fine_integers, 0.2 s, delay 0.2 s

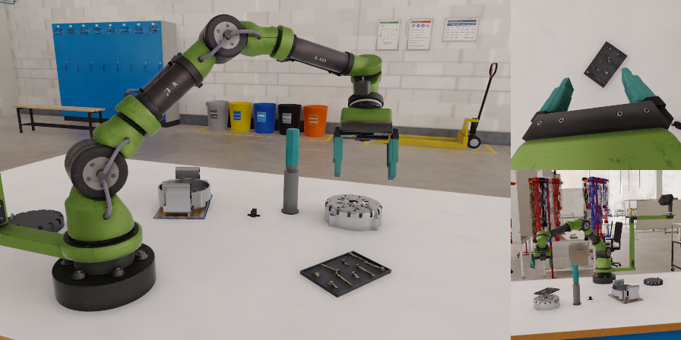R 248 -414 188, -52 -9 -85, -17 99 0, 90. Camera -504 -452 383, 91 31 -26, 33 -94 1
24839,-41431,18770,2157,-25773,662,9007

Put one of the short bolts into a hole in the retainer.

24093,-40932,16527,3715,-24694,1318,4626
